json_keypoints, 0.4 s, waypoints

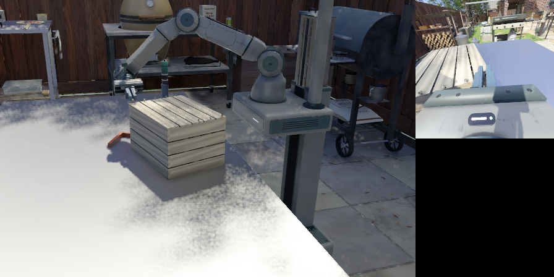R 643 22 211, -1 99 -16, 100 0 -1, 6. Base. Camera 855 1555 662, -30 -88 -37, -95 31 2
{"arm": {"points": [643.4, -96.1, 229.8, 629.6, 22.4, 211.3, 655.7, 22.5, 211.1]}, "base": [0.0, 0.0, 0.000]}

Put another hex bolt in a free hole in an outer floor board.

{"arm": {"points": [642.7, -97.0, 228.5, 632.0, 21.4, 209.3, 652.2, 21.5, 209.0]}}
